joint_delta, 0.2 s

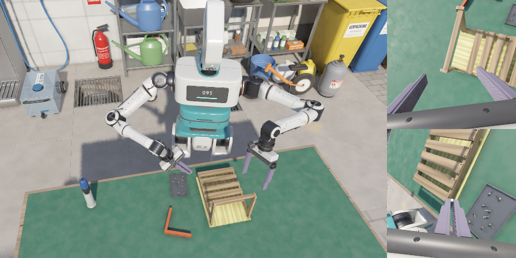R joints 37 49 -58 116 -95 66 20, 341 -66 109, -11 62 -78, 46 -66 -59, 6. L joints 92 59 -83 113 -95 83 2, 489 234 280, 29 -12 -95, -77 -62 -16, 116. Torso joints 409. Base. Camera 1306 -53 1395, -71 0 -71, -5 100 4

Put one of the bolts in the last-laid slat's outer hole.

R507494483535459497370494 B500500500
